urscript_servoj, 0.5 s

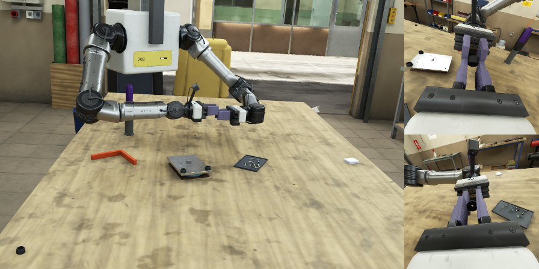R joints 45 33 -75 108 33 -1 19, 475 48 191, 35 94 -1, 94 -35 0, 20. L joints 40 32 -53 82 140 -73 88, 484 71 168, -34 -94 0, -94 34 0, 19. Torso joints 338. Base. Camera 1745 -1113 633, -72 62 -31, 64 77 6
servoj([0.7921, 0.5731, -1.3106, 1.8885, 0.5749, -0.0104, 0.3308]) # right
rq_move(200) # right
servoj([0.7037, 0.5562, -0.9313, 1.4341, 2.4454, -1.2722, 1.5424]) # left
rq_move(204) # left
set_torso([0.338])
set_base([0.000, 0.000, 0.0000])

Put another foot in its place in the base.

servoj([0.7951, 0.5738, -1.3127, 1.8862, 0.5762, -0.0078, 0.3318]) # right
rq_move(162) # right
servoj([0.7033, 0.5567, -0.9312, 1.4347, 2.4454, -1.2742, 1.5408]) # left
rq_move(255) # left
set_base([0.000, 0.000, 0.0001])
